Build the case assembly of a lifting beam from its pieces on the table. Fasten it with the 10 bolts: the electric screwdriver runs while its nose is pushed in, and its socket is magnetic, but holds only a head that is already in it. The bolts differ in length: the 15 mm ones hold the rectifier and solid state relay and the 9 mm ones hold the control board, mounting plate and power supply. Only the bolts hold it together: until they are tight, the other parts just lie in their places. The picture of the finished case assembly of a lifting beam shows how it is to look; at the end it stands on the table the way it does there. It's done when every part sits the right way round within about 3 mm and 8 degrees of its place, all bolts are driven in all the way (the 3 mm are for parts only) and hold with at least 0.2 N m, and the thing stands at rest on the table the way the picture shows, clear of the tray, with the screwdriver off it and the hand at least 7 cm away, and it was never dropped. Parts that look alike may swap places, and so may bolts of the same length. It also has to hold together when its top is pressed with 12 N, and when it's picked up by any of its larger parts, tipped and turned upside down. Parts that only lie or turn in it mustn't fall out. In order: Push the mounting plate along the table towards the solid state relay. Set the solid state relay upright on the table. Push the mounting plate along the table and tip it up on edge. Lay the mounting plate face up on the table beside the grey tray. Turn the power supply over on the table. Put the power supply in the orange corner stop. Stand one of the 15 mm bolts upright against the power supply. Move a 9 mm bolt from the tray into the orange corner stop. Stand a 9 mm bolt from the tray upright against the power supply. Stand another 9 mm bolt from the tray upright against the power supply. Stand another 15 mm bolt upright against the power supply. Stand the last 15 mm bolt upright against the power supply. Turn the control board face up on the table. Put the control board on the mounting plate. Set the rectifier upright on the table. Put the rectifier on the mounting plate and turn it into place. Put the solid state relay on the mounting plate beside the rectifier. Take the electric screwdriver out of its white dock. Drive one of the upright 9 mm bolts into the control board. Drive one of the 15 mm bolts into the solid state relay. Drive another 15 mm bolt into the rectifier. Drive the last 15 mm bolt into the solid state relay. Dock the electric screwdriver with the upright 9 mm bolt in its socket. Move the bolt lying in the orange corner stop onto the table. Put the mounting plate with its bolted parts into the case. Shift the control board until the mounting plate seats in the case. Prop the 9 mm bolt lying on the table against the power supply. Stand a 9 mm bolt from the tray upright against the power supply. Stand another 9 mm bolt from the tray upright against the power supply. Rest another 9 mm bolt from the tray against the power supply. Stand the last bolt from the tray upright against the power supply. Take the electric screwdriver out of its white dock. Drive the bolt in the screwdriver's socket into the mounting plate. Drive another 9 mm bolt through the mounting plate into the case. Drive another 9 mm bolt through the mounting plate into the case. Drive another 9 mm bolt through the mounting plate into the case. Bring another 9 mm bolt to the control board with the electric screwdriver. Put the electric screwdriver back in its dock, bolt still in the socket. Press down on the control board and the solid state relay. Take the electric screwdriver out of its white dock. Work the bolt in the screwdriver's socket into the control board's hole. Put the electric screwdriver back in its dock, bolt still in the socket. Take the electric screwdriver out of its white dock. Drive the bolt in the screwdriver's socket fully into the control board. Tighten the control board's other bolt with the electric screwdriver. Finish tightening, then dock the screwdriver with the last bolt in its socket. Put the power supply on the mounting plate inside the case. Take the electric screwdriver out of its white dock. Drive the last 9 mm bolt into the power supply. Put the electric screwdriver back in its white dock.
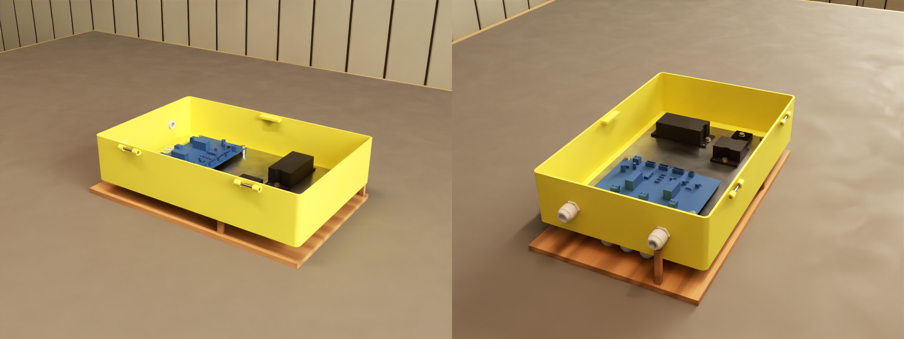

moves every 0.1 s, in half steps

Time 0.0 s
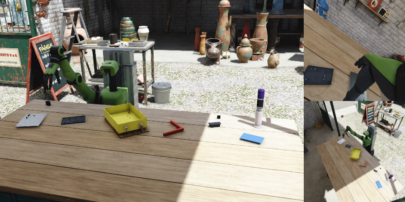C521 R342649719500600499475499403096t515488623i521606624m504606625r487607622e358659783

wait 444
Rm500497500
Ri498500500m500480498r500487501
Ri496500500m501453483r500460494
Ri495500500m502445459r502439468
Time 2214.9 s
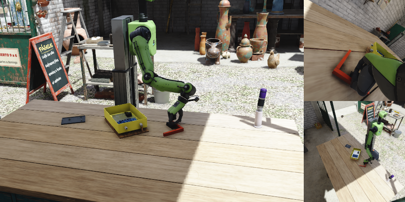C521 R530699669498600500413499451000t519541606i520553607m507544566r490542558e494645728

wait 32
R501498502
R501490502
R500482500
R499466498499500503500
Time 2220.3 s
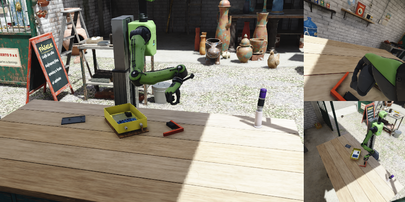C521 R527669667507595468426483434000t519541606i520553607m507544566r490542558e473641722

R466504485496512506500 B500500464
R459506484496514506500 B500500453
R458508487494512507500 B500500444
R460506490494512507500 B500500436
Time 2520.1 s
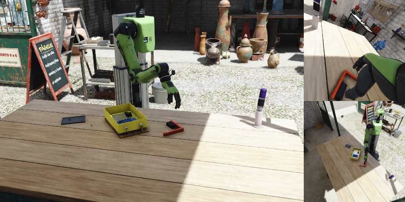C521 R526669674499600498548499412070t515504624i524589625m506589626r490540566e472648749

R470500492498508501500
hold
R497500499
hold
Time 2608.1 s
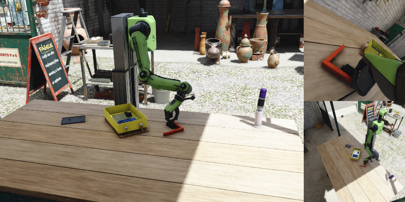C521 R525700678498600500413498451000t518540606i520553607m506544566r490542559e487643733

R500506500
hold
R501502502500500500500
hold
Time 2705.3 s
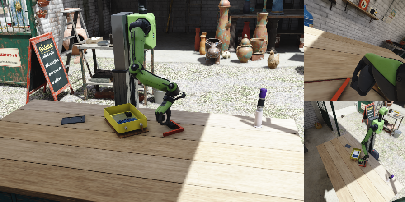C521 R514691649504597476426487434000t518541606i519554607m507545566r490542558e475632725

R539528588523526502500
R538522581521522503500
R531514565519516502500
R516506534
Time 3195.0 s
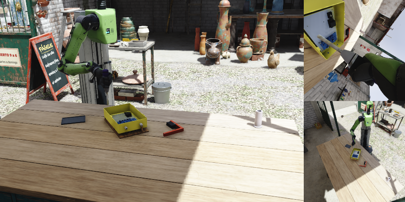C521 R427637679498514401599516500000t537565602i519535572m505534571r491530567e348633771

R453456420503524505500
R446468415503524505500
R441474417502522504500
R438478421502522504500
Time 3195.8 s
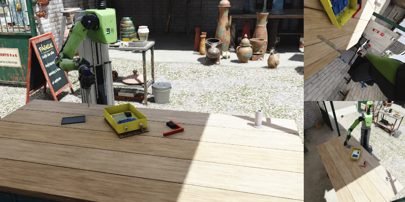C521 R401626645467513407593520469000t537565602i520535572m505534571r491530567e350620754

R420492434502518499500
R417494437501518497500
R418494444501518497500t498507496
R416496449500516496500
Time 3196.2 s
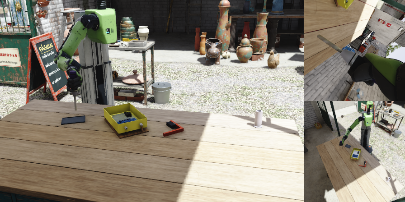C521 R384625631454513412588519457000t537565602i520535572m505534571r491530567e352614748

R422498457500514496500
R429500467500512496500i502510482
R441500477500510496500
R453500485501508497500
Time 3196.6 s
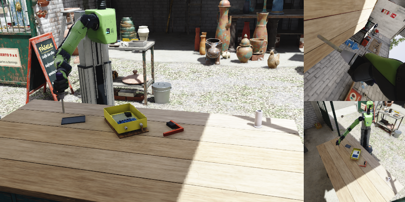C521 R368625623447513416584516449000t537565602i520535572m505534571r491530567e352610745

R474502492
R493500499502502499500
Rt497506496
hold
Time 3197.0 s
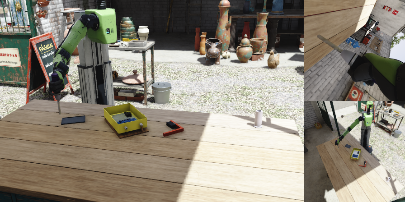C521 R364625621445513418583516447000t537565602i520535572m505534571r491530567e353609744

hold
R503500505501500497500
R507500506501498497500 B500500505
R523500502 B500500514
R553502499502494499500 B500500527
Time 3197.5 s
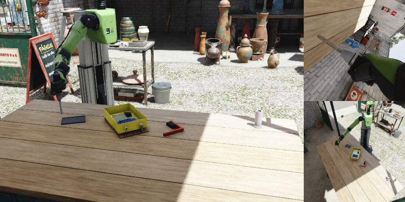C521 R369625621447513416584515449000t537566601i520535572m505534571r491530567e355609743

R581500497502492499500 B500500540
R596500497500490500500 B500500552
R596498501500490500500t497505497 B500500561
R586500508502490499500 B500500569
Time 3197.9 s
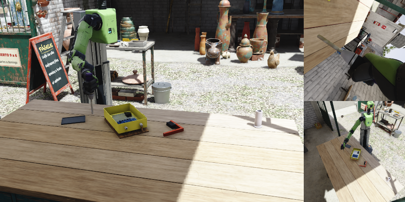C521 R419625620465513407593515467000t537566601i520535572m505534571r491530567e382612738

R571498515502492499500 B500500574
R559500516502492499500 B500500579
R545498516t497505498i502510483 B500500581
R531498514502496499500 B500500581
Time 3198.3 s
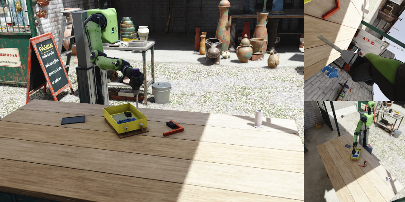C521 R482625634491513401599515493000t537566601i519535572m505534571r491530567e416612740

R514498511 B500500579
R499500507m501508485 B500500575
R485500501 B500500570
R473500489502502499500 B500500562
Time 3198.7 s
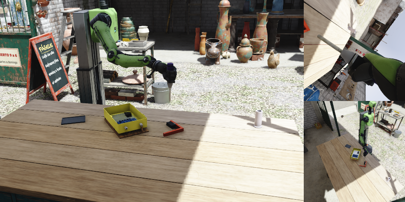C521 R524625655510513401598515512000t536565602i519535572m506534571r491530567e441612746

R459498479502504499500 B500500553
R448498469502506499500 B500500542
R437500461502508499500 B500500530
R431500453503508501500 B500500517
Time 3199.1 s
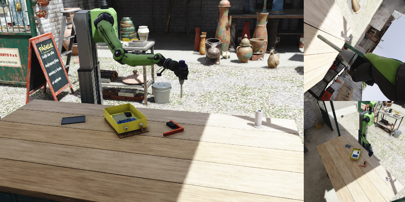C521 R543625669521513403596514523000t536565602i519535572m506534571r491530567e447612748

R426498451503510501500
R429500454503508501500m500509485
R444500467503506501500
R467500482503504501500
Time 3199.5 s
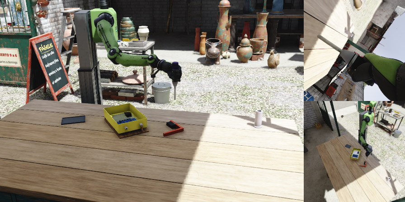C521 R531625660516513402597515518000t536565602i519535572m506534571r491530566e439610743

R486498493
R496500502
R500500504501500502500t497505496
hold
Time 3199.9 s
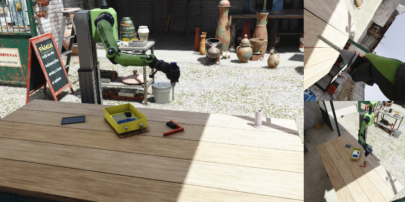C521 R529625659515513402597515517000t536565602i519535572m506534571r491530566e438609742

Ri503510483
hold
R499496503
R499498503r498512487
R499506503t498504498m500509485
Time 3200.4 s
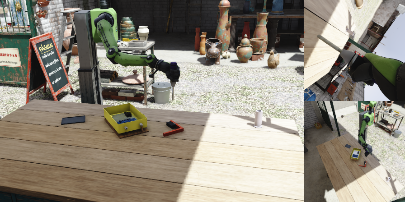C521 R529624658514513402598515516000t536566601i520535572m506534571r491530566e438609742

R500522504e498524501
R500536504e497540499
R501550506e495556498
R500556504t497504498e495562498
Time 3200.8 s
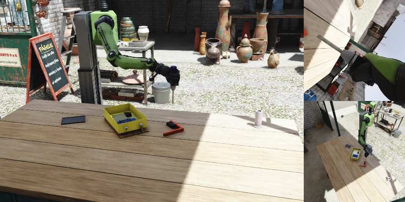C521 R529631658515513402597515516000t537566601i520535572m506534571r491529566e439615742

R498564505e495572498
R498568505e495580498
R501570506e496586495
R501568506e495592494
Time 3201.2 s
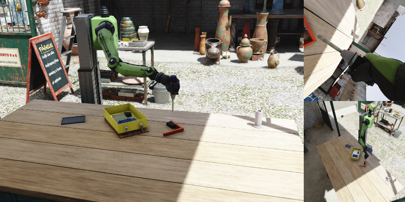C521 R529645658515514402597515518000t537566601i520535572m506534571r491529566e439626743

R500560504e492592493
R500552504i502510483m499509485e490590489
R500540504r499512488e490582489
R500528504e489570490
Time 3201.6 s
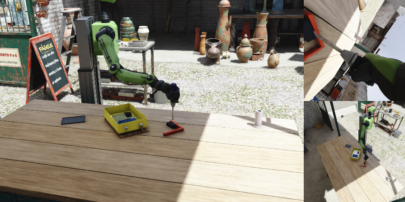C521 R529657658516514402597515518000t536566601i519535572m505534571r491529566e439636743

R500512504e489552490
Re491534491
Rm500509485e494518496
Re496510497
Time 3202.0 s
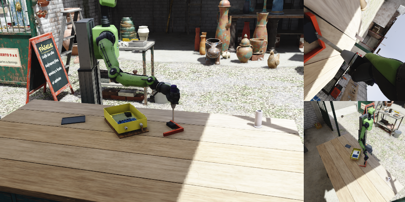C521 R529658658515513402597515517000t536566601i519535572m505534571r491530567e438641742

Re497512499
Re496512497
Rm501509485
R501502506
R502504510503498501500t498505498
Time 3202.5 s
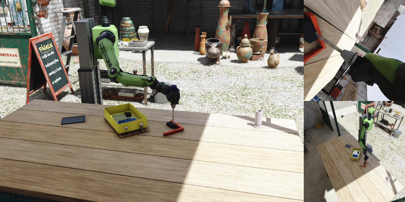C521 R529658658515513402597515517000t536566601i519535572m506534571r491530567e439641742

R502506510
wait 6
Rm500509485
Rt497505497
hold
hold
hold
hold
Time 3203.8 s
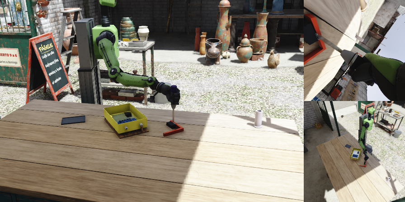C521 R530659659515514402597515517000t536565602i519535572m505534571r491530567e439642743

hold
hold
hold
hold
hold
Ri503510483
hold
hold
hold
hold
hold
Rm499509485
hold
hold
hold
Rm500509485
hold
hold
hold
hold
hold
hold
Rm501509485
Rr499512488
hold
Ri502510483
hold
hold
hold
Rm500509485
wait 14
Rm499509485
hold
hold
hold
hold
Rm500509485
hold
hold
R500502504502498499500i503510483
R503504505
R503506505500498500500t498504497m501509485
hold
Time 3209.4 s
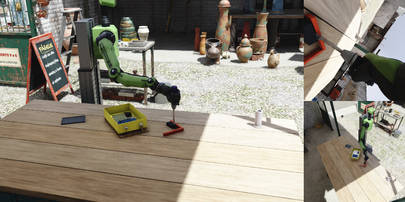C521 R530660659516513402597515518000t537565601i520535572m506534571r491530567e439642743

R500502504
R500504504
R500504504502498499500
hold
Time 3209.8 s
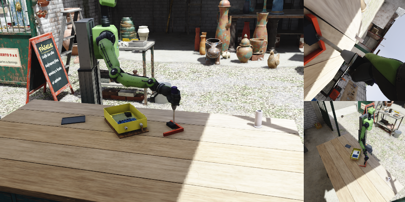C521 R530660659517513402597515519000t537565601i520535572m506534571r491530567e440642743

R498500505r498512487
R498500505503500501500
Rm500509485
hold
hold
Ri502510483
hold
Rr499512488
Rt498504499
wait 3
Rt497505497m499509486
R498500505
hold
hold
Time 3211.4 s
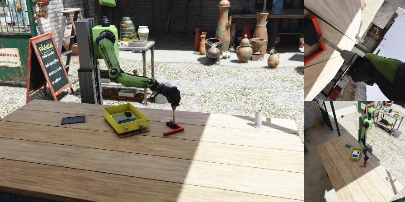C521 R530661659517513402597515519000t536565602i520535572m506534571r491530567e440642743

hold
Rt497505497m500509485
hold
hold
hold
Rm501509485
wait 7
R499502507
R501504506
R500504504m500508485
R501502502
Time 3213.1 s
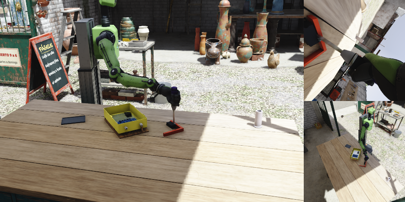C521 R530661659517513402597515519000t536565602i520535572m506534571r491530567e440642743

R500500500
R500500500
R498502501
R499504503
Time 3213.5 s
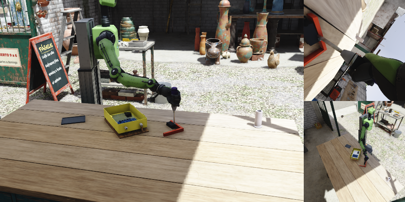C521 R531661658517513402597515519000t536565602i520535572m506534571r491530567e441642743

R499504503
hold
R501506502
hold
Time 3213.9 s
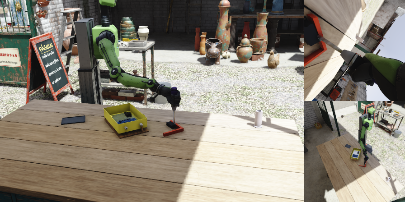C521 R530662658517513402597514519000t536565602i519535572m505534571r491530567e441642744

hold
Rt498506497
hold
R500502504
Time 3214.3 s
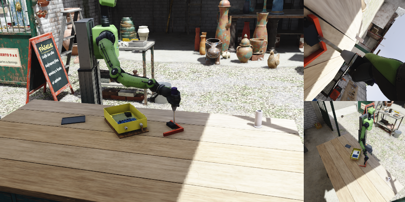C521 R530662658517513402597515519000t537565602i519535572m505534571r491530567e441642744

R501500506
R501500506
R500498504
R501494502
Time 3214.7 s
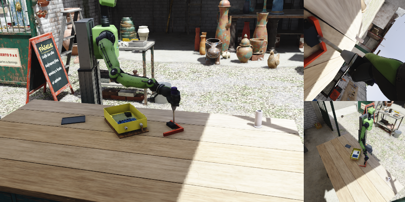C521 R530662659517513402597515519000t537565602i519535572m505534571r491530566e440642743

R500488500
R500480500
R499474503502502499500
R497474504502504499500
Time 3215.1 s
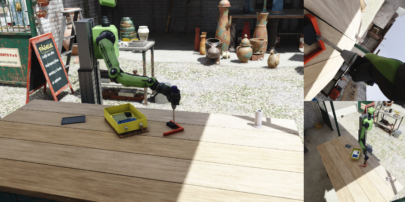C521 R530659659516513402597515518000t537565602i519535572m506534571r491530567e439642743

R497480504
hold
Rt497505496
hold
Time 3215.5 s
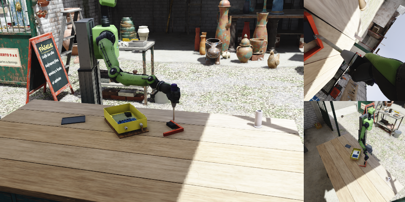C521 R530657659515513402597515517000t537566601i519535572m506534571r491530567e439641742

hold
hold
Rt497505498
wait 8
Rt498505497m500508485
hold
hold
hold
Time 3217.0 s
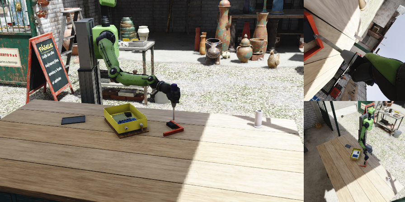C521 R530657659515513402597515517000t537565602i519535572m505534571r491530567e439641742

hold
hold
hold
hold
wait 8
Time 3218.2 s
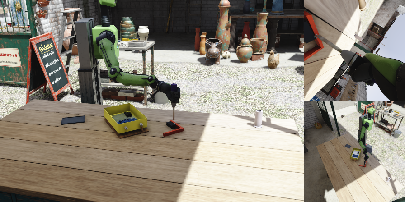C521 R530657659515513402597515517000t537565602i519535572m505534571r491530567e439641742

hold
Rt497505498i503510483
hold
hold
Rt497505497
hold
hold
hold
Rt497505497
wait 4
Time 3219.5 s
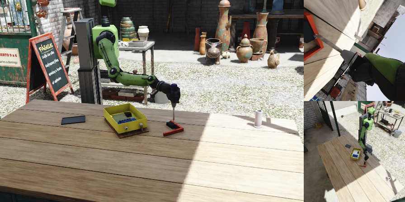C521 R530657659515513402597515517000t536565602i520535572m505534571r491530567e439641742

hold
hold
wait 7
R500494504t498505497
R500486504501502502500
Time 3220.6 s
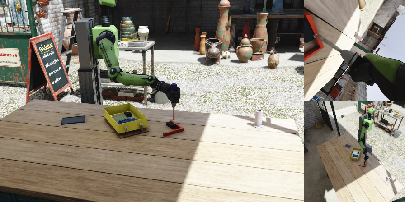C521 R530656659515513402598515517000t537565602i520535572m505534571r491530567e439641742

R498476505503504501500
R496470506503504501500
R495458504502506499500
R497448504502508499500
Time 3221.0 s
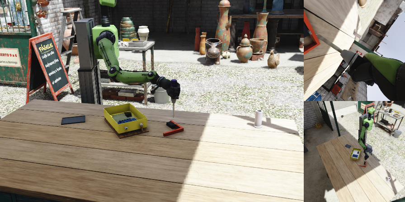C521 R529648659511513401598514513000t537565602i520535572m505534571r491530567e438639741

R498442505503510501500
R496444506501510502500
R495448504501508502500
R497456504502506499500i502511483
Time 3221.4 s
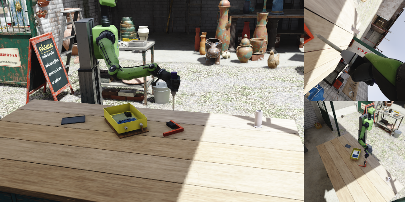C521 R528638659504513401599515506000t537565602i520535572m505534571r491530567e439636739

R499474503502504499500
R501488502
hold
R502500504t497505497
hold
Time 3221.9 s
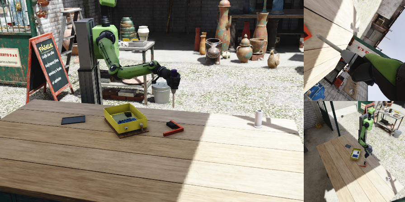C521 R528635659503513401599515505000t537565602i520535572m505534571r491530567e440635739

hold
R496500502 B500500494
R480500490502504499500 B500500481
R445502468502510499500 B500500462
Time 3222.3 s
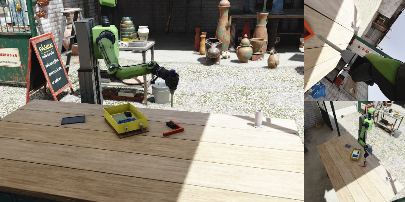C521 R523635656500513401599515502000t537565601i519535572m505534571r491530567e436635738

R413502451500514500500 B500500446
R396504449500514500500 B500500435
R410502465500512500500 B500500431
R440502484502508499500 B500500430
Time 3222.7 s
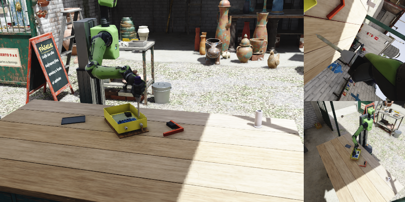C521 R466635630474512404596514475000t537565601i519535572m505534571r491530567e401627729

R475502499 B500500436
R512502507503498501500 B500500447
R553504513503494501500 B500500462
R588502518504490500500 B500500480
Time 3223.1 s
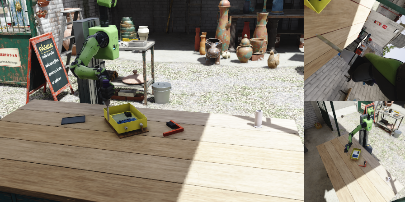C521 R430636622459512409591514461000t537565601i519535572m505534571r491530566e381627730

R612498522504486500500
R612496522504486500500
R584496518503488501500t497504498
R545498512502492499500
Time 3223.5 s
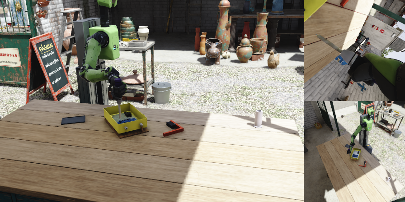C521 R448635625466513407593515468000t536566601i519535572m505534571r491530566e395635732

R517500508
hold
R506502504
hold
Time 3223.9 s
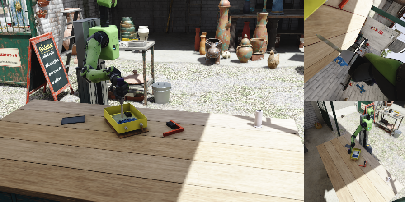C521 R450635626467513406594515469000t536565602i519535572m505534571r491530566e397635732

hold
hold
R499496503
hold
